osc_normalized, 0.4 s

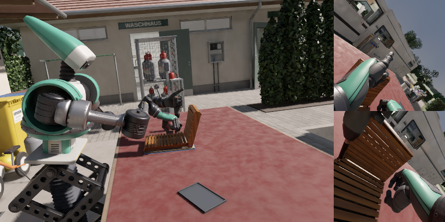R 525 98 88, 15 -16 -98, 96 -22 18, 0, tips 18 36 106, 19 58 108, 6 43 74, -10 40 66, -21 39 60. L 572 193 246, -1 -100 4, -99 0 -11, 0, tips 66 -95 80, 22 -42 75, 5 -38 74, -11 -35 72, -28 -42 75. Base. Camera 358 -1040 481, 12 97 -22, 99 -14 -9

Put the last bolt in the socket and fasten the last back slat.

[0.000, 0.000, 0.000, 0.000, 0.000, 0.000, 1.00, 0.000, 0.000, 0.000, 0.000, 0.000, 0.000, 0.000, 0.000, 0.000, 0.000, 0.000, 0.000, 0.000, 0.000, 0.000, 0.000, -0.001, -0.029, 0.000, 0.000, 0.000, 1.00, 0.000, 0.000, 0.000, 0.000, 0.000, 0.000, 0.000, 0.000, 0.000, 0.000, 0.000, 0.000, 0.000, 0.000, 0.000, 0.000, 0.000, 0.000]
